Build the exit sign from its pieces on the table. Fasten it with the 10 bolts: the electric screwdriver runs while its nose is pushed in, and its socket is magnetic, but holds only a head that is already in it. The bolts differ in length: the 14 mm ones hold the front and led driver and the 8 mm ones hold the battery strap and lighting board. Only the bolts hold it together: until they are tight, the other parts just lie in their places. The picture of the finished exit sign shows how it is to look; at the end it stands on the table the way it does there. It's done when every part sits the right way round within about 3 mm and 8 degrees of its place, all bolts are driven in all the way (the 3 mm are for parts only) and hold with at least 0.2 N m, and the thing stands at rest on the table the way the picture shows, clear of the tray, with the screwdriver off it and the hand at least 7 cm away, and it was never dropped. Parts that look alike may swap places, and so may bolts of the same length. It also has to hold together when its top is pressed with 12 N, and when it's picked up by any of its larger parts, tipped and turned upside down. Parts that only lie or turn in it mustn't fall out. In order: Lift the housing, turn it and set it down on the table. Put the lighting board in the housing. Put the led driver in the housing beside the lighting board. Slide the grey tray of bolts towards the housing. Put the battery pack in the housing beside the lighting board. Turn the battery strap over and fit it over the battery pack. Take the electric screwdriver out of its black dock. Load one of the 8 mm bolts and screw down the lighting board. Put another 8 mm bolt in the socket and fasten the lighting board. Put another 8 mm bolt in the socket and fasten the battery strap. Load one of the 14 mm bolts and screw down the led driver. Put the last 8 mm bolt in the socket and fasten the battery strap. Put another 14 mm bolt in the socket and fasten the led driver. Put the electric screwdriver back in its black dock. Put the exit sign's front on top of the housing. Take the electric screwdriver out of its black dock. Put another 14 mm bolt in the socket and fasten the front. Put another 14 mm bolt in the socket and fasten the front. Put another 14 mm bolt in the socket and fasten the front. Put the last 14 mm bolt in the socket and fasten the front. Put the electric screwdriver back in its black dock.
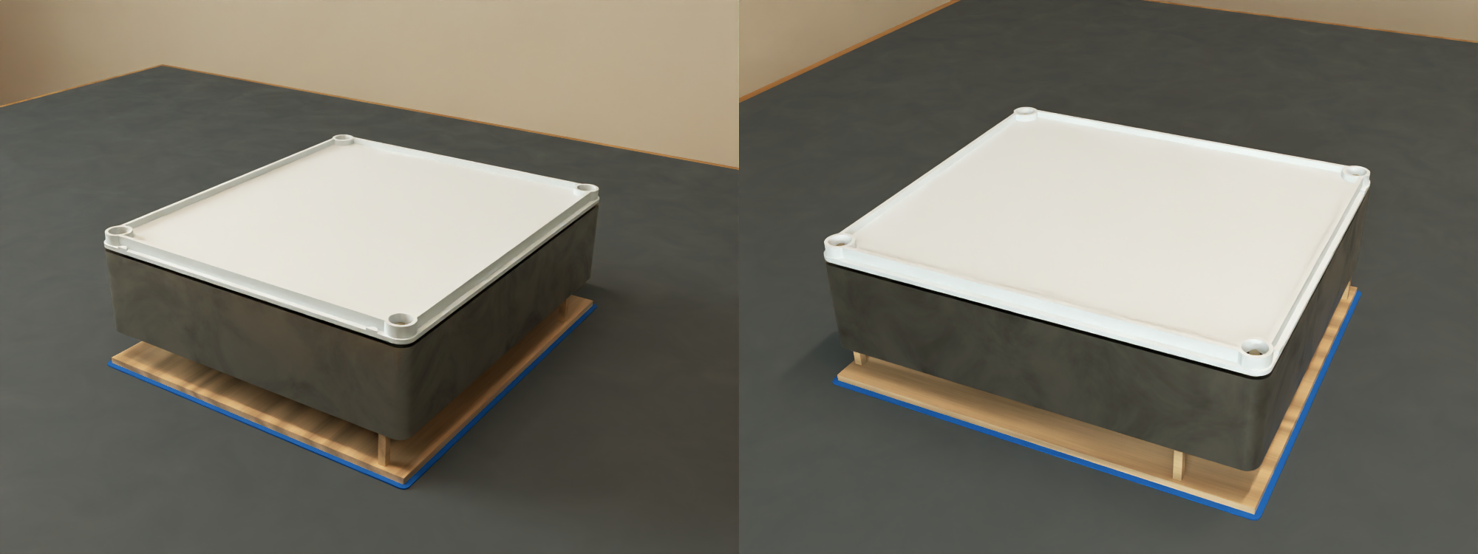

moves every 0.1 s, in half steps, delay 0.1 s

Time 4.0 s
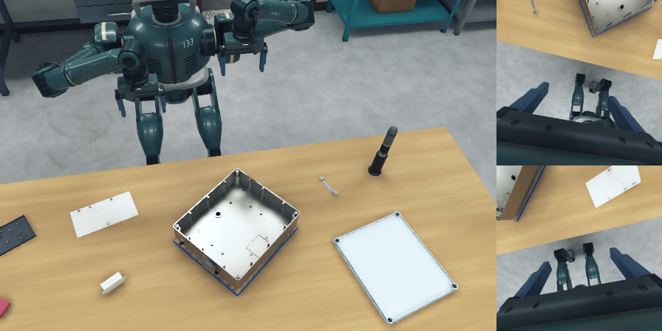C552 R428735483499600501402499481110e362713492 L504712507500600499402500480110e550692556

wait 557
R500498500 L500498500
R500492500 L500492500
R500480500e500480500 L500480500e500480500
R500468500e498466500 L500468500e502464500
R500458500e498456500 L500458500e502454500
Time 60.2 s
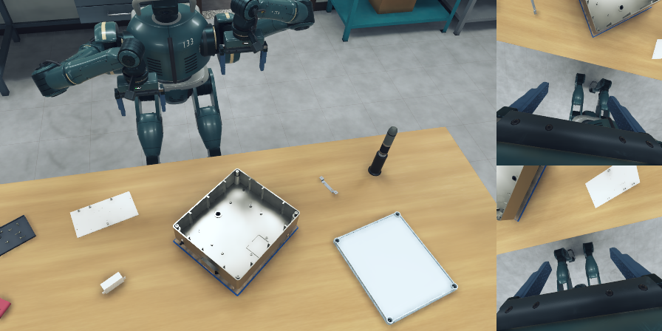C552 R428733482499600501402499481110e362712492 L504710507500600499402500480110e549691556

R500452500e500450500 L500452500e502450500
R500442500e500440500 L500442500e500442500
R500434502e500434500 L500434500e502434500
R500430500e498428498 L500430500e504426498
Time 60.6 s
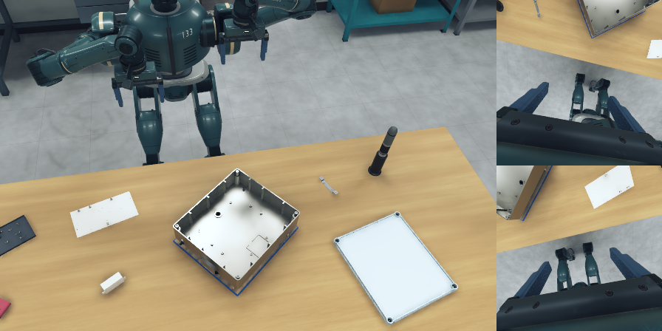C552 R428724482499600501402499481110e362701493 L504702507500600499402500480110e549680556

R500428500e499426494 L500428500e508420497
R500428500e497424492 L500428500e514416495
R500428500e495422487 L500428500e519414492
R500432500e496424484 L500430500e525416486
